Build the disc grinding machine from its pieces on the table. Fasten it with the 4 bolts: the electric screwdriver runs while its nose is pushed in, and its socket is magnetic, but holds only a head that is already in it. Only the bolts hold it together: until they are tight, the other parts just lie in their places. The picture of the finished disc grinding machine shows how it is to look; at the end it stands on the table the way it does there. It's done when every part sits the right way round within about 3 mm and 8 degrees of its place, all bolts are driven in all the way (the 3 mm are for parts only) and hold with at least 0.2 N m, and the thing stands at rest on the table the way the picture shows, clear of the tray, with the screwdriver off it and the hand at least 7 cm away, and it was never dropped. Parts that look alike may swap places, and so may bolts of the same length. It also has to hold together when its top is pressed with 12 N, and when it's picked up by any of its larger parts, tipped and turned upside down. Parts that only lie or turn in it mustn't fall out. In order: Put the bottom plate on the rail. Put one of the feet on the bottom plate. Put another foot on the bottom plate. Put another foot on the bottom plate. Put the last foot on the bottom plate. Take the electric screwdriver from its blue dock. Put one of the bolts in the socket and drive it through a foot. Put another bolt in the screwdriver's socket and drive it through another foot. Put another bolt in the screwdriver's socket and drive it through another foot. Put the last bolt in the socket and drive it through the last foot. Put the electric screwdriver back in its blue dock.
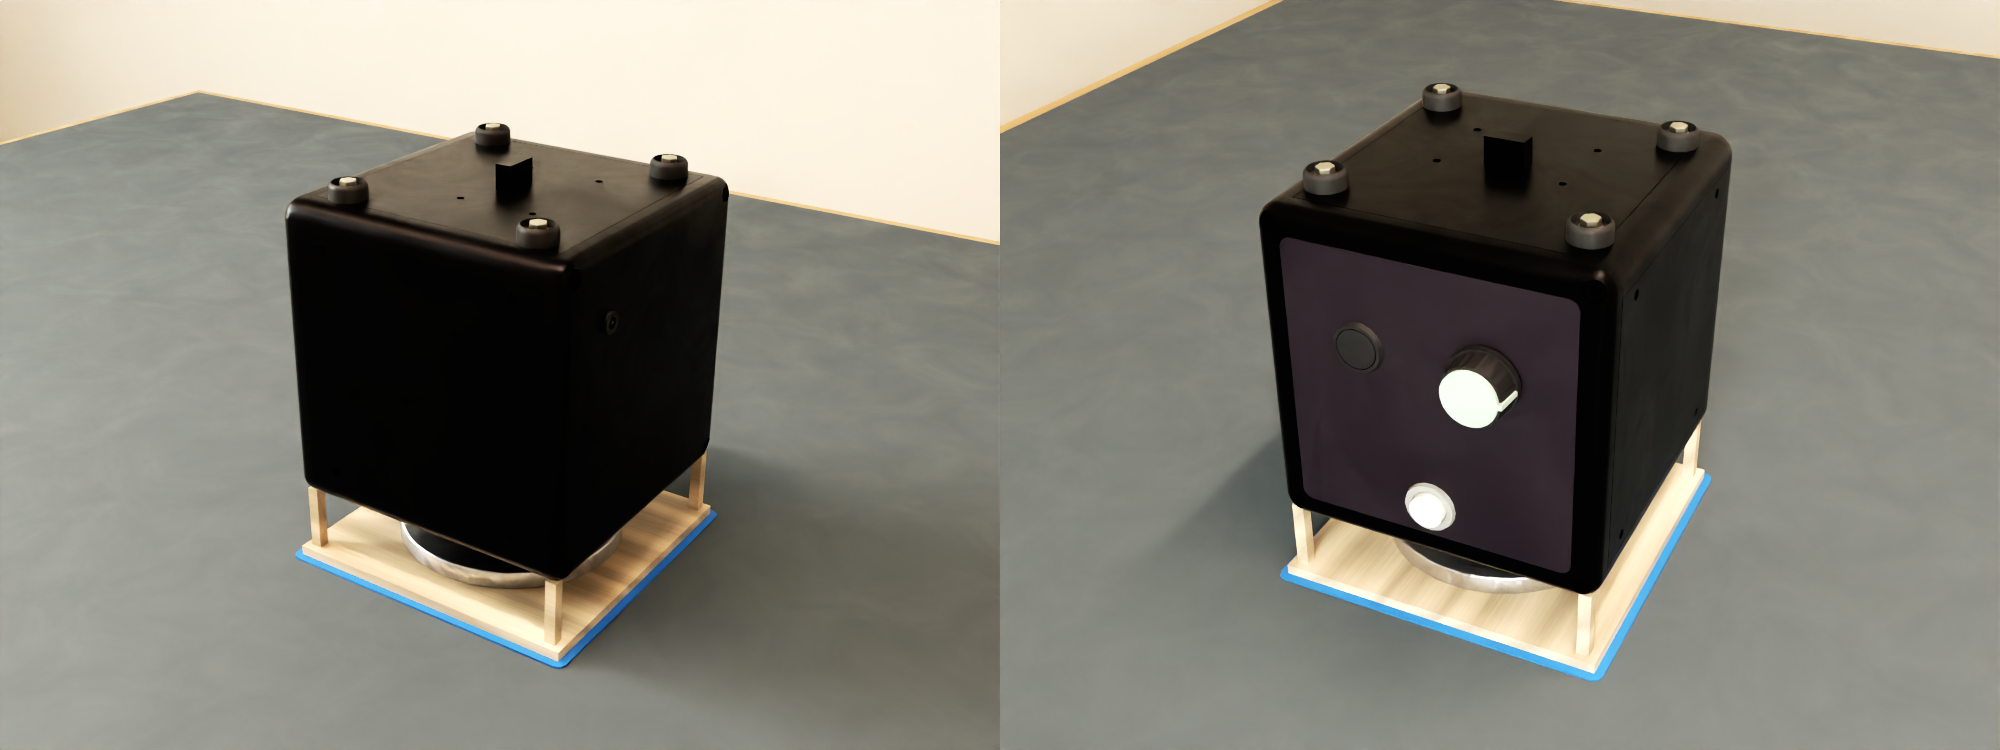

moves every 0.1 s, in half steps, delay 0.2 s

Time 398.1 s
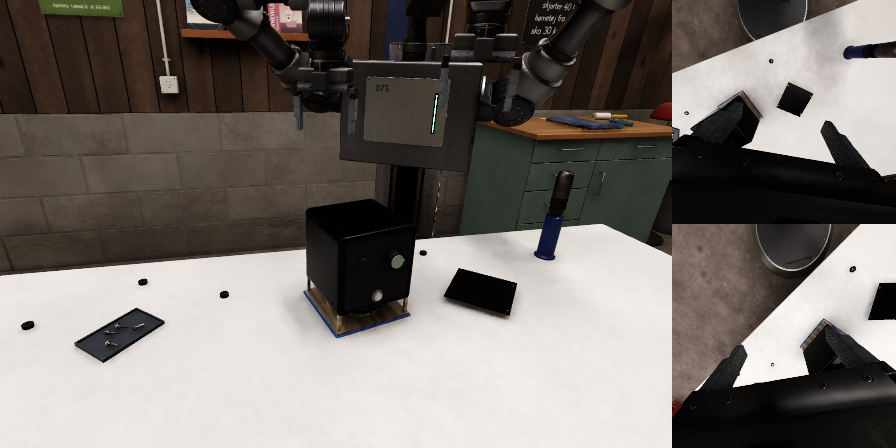C524 R494537469500600500595500469110e436468489 L568521447500600500595500469110e633450449

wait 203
Re497494492 Le499492490
R500502500 L500502500
Re497490486 Le498484484
Le498486484
Le498480482
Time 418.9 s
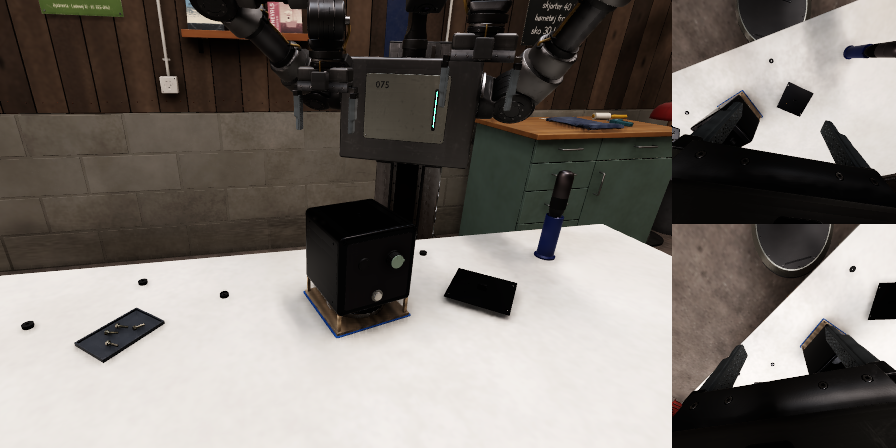C524 R494538469500600500595500469110e436467488 L568522447500600500595500469110e633448448

Re496488484 Le496482480
Le496480480
Re498486482 Le494478481
Re498486482 Le494478479
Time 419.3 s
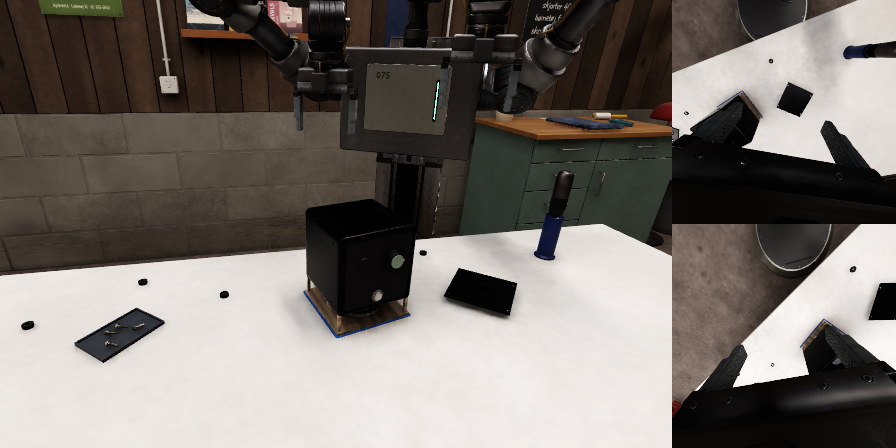C524 R494538469500600501595500469110e436465486 L568522447500600500595500469110e632445445

Re498486482 Le492478477
Re498486480 Le490476477
Re500486478 Le489474475
Re500486478 Le487474475
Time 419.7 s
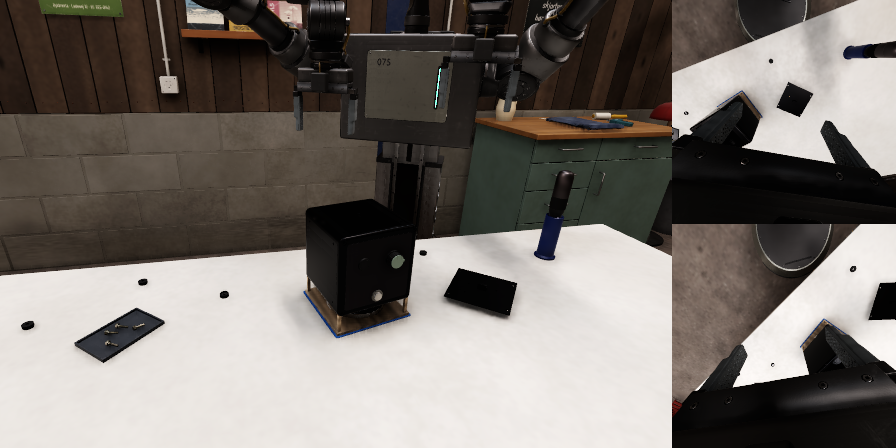C524 R494538469500600501595500469110e435462482 L568522447500600500595500469110e631441440

Re502486478 Le485476473
Re502486480 Le483476474
Re502488480 Le483476474
Re502488480 Le481476474
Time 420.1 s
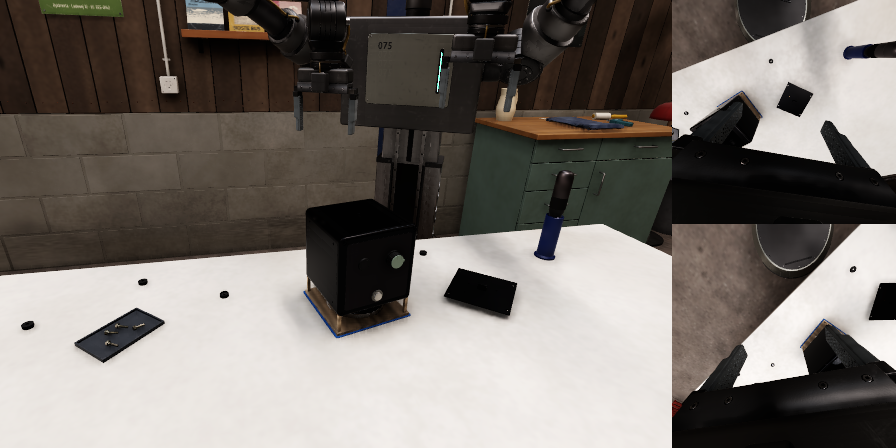C524 R495538469500600501595500469110e435459478 L568522447500600500595500469110e628436436

Re502490480 Le481478476
Re502490482 Le481478474
Le481480476
Le481482476
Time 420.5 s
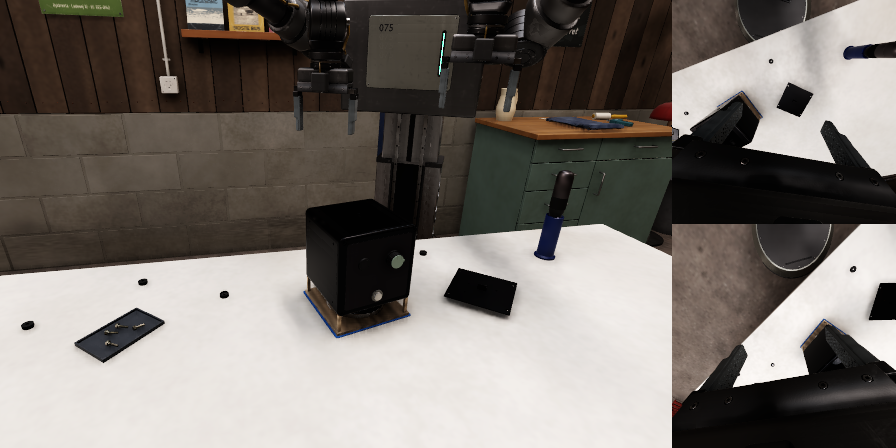C524 R494538469500600501595500469110e436457474 L568522447500600500595500469110e625431431

Le480484478
Le482486480
Le482488482
Le484488482
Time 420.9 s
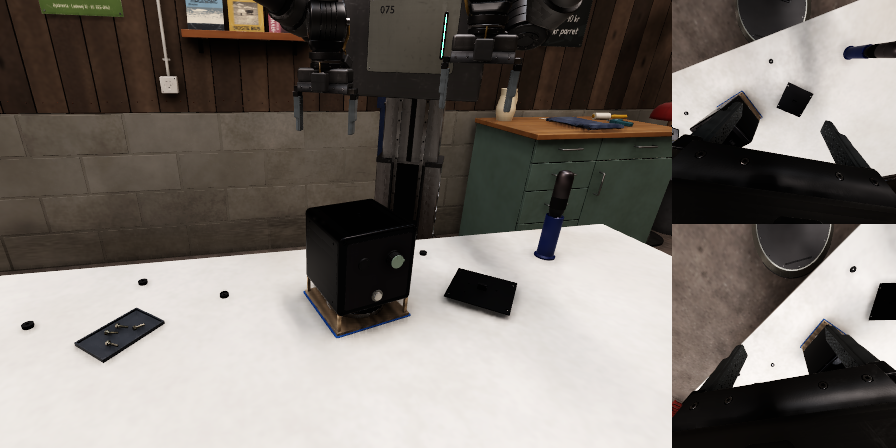C524 R494538469500600501595500469110e436455471 L568522447500600500595500469110e621428426

Le484490484
L500498500e486492485
R500498500
Le489494489
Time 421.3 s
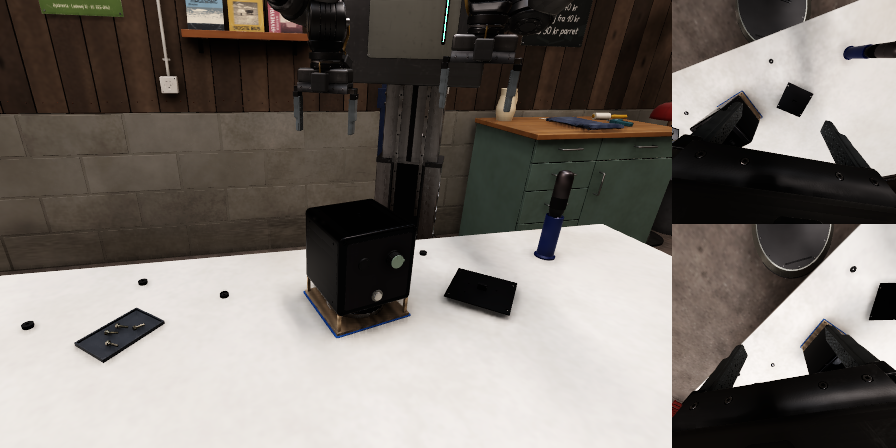C524 R494538469500600501595500469110e437454469 L568522447500600500595500469110e618426422

hold
L500496500e489492489
hold
hold
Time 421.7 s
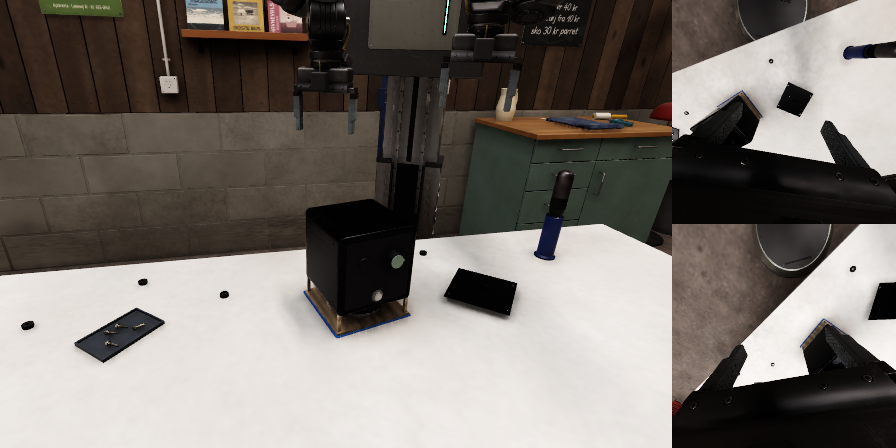C524 R494538469500600500595500469110e437454468 L568522447500600500595500469110e616425420

R500500502
hold
hold
hold
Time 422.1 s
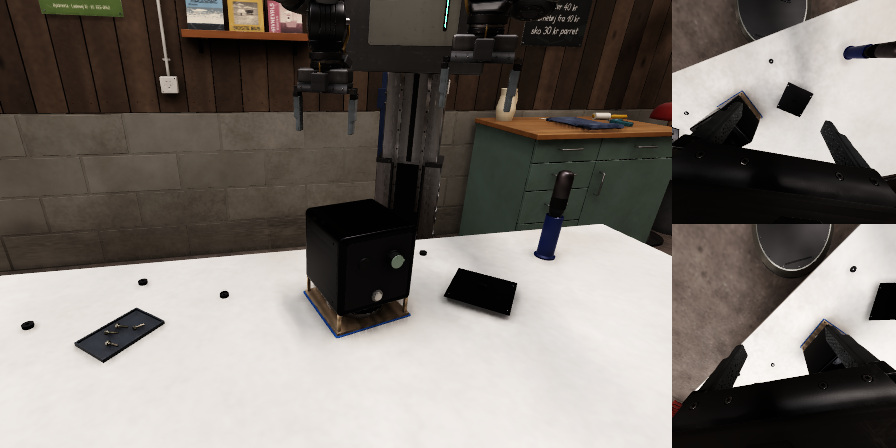C524 R494538469500600501595500469110e437454467 L568522447500600500595500469110e615424419

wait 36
B500500497
R496500502500502500500 L494500501500502500500 B500500490
R489500509500504500500 L484500500500504500500 B500500479
R478500518500508500500 L472500499500508500500 B500500467
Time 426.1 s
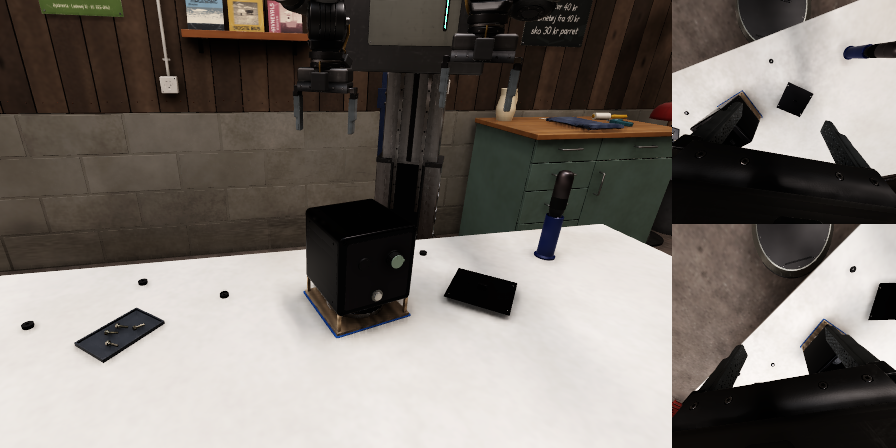C524 R494538469500600500595500469110e437454468 L568521447500600500595500469110e615424419

R470500525500510500500 L464498500500510500500 B500500457
R471500527500510500500 L460498502500510500500 B500500448
R477500527500510500500 L464498504500510500500 B500500440
R481500526500510500500 L470500503500510500500 B500500432
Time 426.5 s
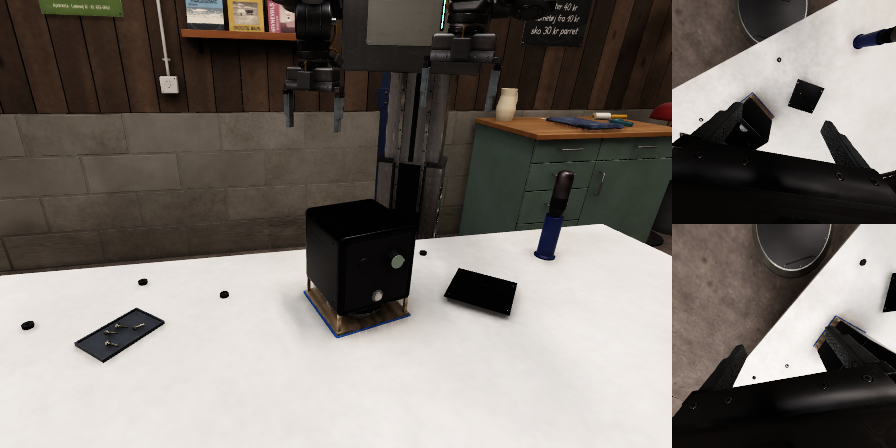C524 R486537477500600501590500457110e428454480 L556522446500600501590500457110e600425415

R484500524500508500500 L474500505500508500500 B500500427
R488500521500506500500e495454515 L477500506500506500500 B500500422
R492500519500506500500e524382499 L481500508498506500500 B500500418
R492498515500506500500e551342487 L485498506498506500500 B500500415
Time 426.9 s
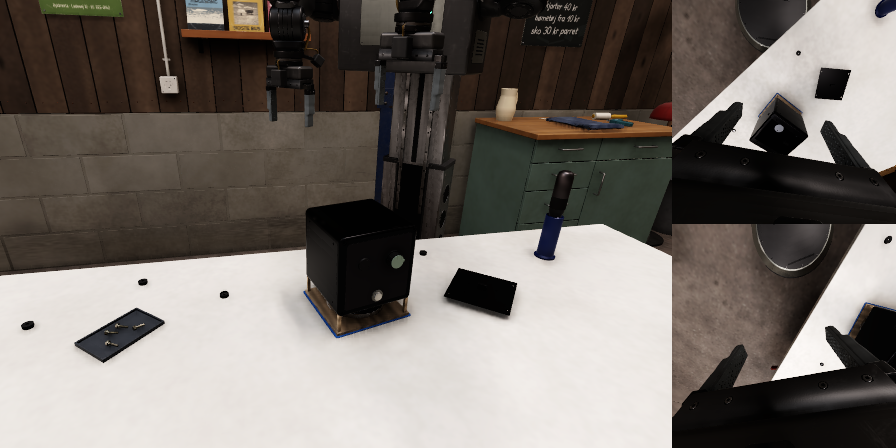C524 R471538497500600501577500436110e415454510 L532521450500600501577500436110e570425410

R502490504498504498500e558362478 L490498505 B500500415
R513486487494498497500 B500500417
R500500504502500500500 B500500419
R493506511e481536514 L502500498 B500500422
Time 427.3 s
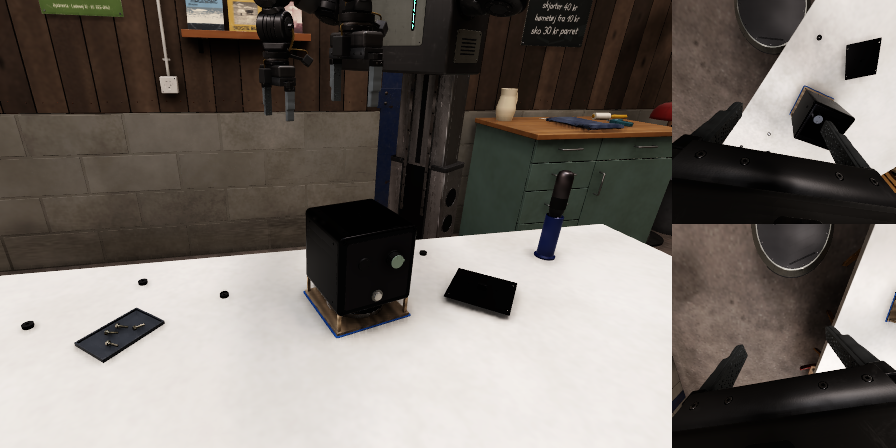C524 R462538521500600500556500417110e418430541 L507521460500600500557500418110e536425413

R493508509504500500500e467574526 L504500496500498500500 B500500426
R499500490500496500500e467590528 L509498493500496500500 B500500433
R502500482500494500500e477582512 L515498490500494500500 B500500442
R503500474500494502500e488566497 L520500482500494500500 B500500451
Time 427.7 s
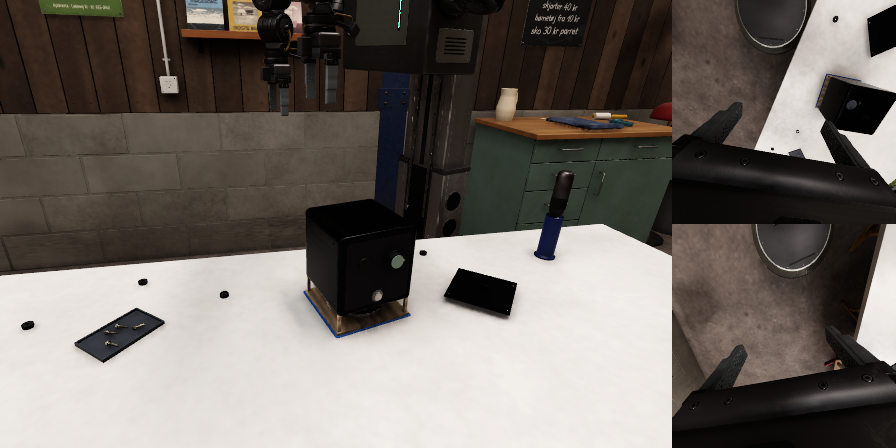C524 R459537543501600501537500407110e420433574 L490521472500600500537500407110e507425421

R503498468500492502500e493548487 L524500475502492500500e516494480 B500500460
R500500466500490502500e494538479 L523502471502490500500 B500500470
R496500464500490500500 L521500474500490500500 B500500482
R496502464500490500500e499522470 L523502473500490500500
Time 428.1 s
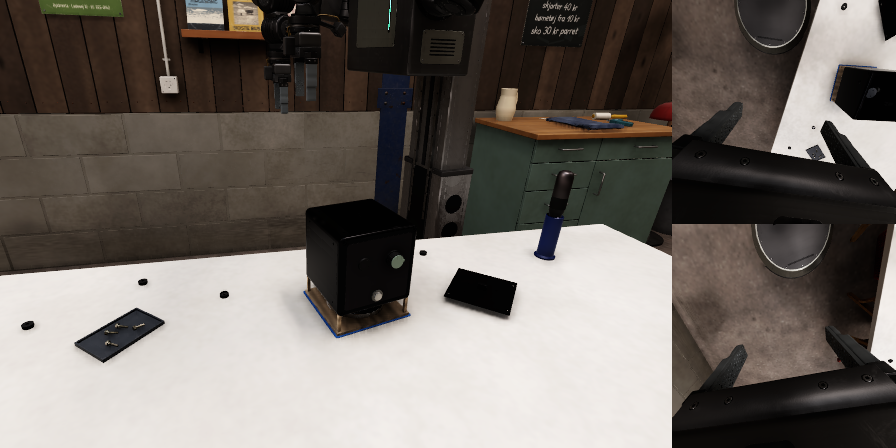C524 R460538553501600500527500404110e422447595 L483521480500600500527500404110e492425426

R498500464500490500500 L523500473500490500500 B505500498
R501498470500492500500 L522498478500492500500 B513500501
R498500478500494500500e500510484 L512500483500494500500 B523500501
R493502489e499516494 L501502490 B532500501
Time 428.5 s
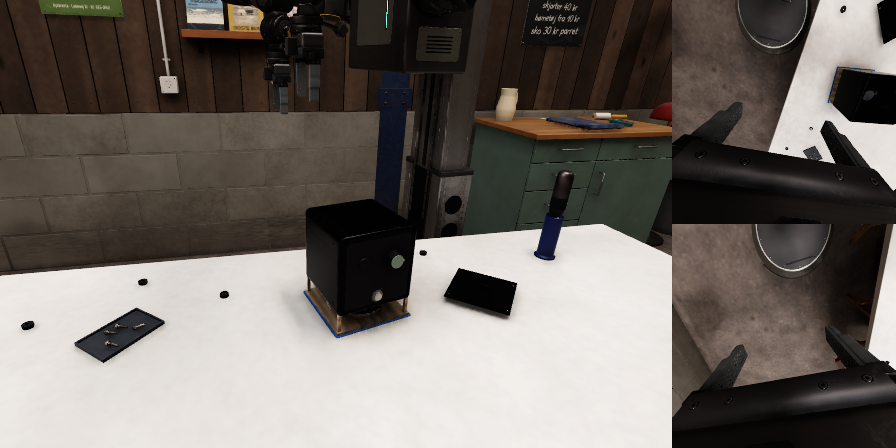C524 R459537550501600500530500405110e423451594 L485521478500600500531500405110e491424423

R491504495 B541500501
B549500501
B556500500
B562500500
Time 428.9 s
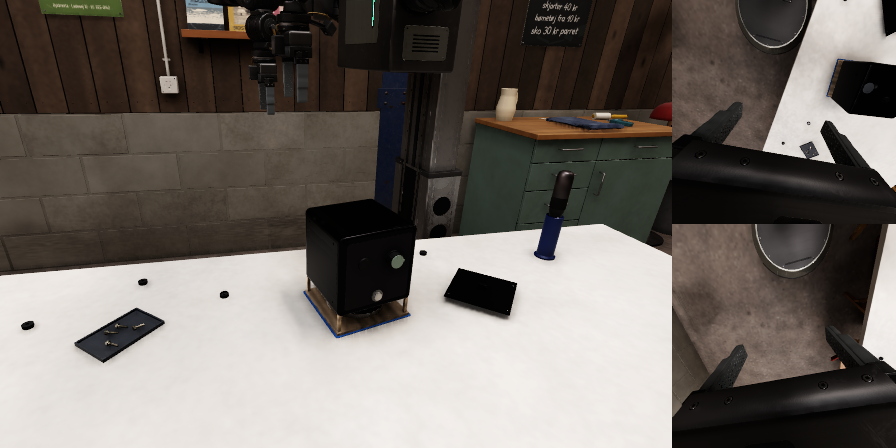C524 R448537543500600500533500406110e411453588 L476521471500600500533500406110e481424417

B566500500
B571500501
B572500500
B573500500
